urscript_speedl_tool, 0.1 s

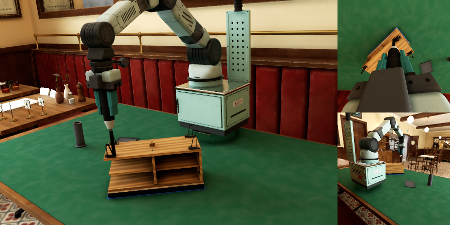R -205 281 972, 0 100 -1, -88 1 47, 33. Camera 573, -2 30 95, 100 8 0

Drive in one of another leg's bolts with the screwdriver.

speedl(in_tool([0.000, 0.000, -0.020, 0.00, 0.00, 0.00]), a=5)
rq_move(254)
